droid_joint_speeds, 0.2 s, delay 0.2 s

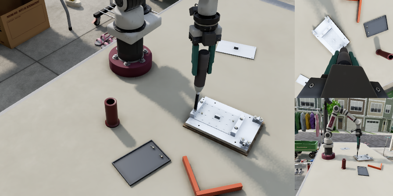R joints 11 11 112 -21 58 17, 360 -86 208, 11 -9 -99, -64 -77 0, 33. Camera 716 -785 821, -45 57 -69, 77 63 1

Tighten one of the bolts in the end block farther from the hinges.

[0.00, 0.01, 0.03, 0.01, -0.05, 0.03, 0.99]
